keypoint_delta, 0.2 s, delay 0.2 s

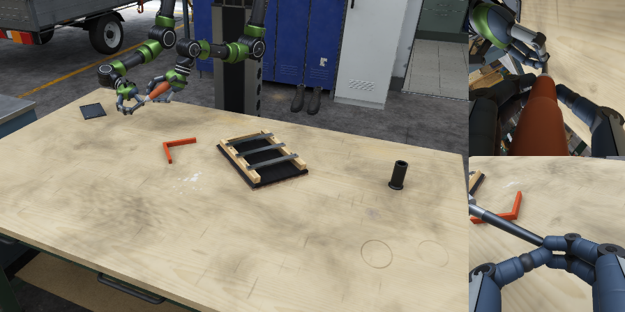R -421 674 1417, 30 44 -85, -95 3 -32, 0, tips 0 -3 128, 12 5 131, -12 4 131. L -325 604 1421, -82 56 -7, 53 71 -46, 19, tips 0 16 144, 12 -21 146, -12 -19 146. Base. Camera 764, 0 53 85, 100 0 0

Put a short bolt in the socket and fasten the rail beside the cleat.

R498502499501500500501500500t500501500i500497499m500498499 L499500500493490508509511494t500480490i500517494m500517494 B500500500
